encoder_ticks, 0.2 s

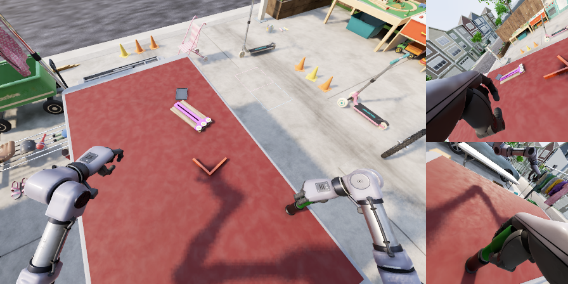R joints 5 40 101 80 -97 -74, 396 -365 912, -4 3 -100, 3 100 3, 20, tips 15 32 124, 22 67 125, 5 66 125, -12 43 56, -28 40 51. L joints 0 38 122 37 -64 -1, 510 359 1028, 26 0 -97, -91 34 -24, 5, tips 16 -32 108, 22 -61 110, 5 -44 74, -11 -40 66, -27 -38 59. Torso joints 528. Base. Head 0 58. Camera 229 0 1627, 53 0 -85, 0 -100 0
2109,2505,3193,2956,946,1211,20,15,32,124,22,67,125,5,66,125,-12,43,56,-28,40,51,2050,2477,3433,2473,1322,2037,5,16,-32,108,22,-61,110,5,-44,74,-11,-40,66,-27,-38,59,528,0,0,2048,2047,2708

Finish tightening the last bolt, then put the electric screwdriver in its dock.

2109,2506,3195,2957,945,1214,5,18,63,111,21,51,121,5,50,118,-12,43,56,-28,40,51,2051,2477,3433,2474,1322,2037,6,16,-32,108,23,-61,110,5,-44,74,-11,-40,66,-27,-38,59,528,0,0,2048,2049,2708
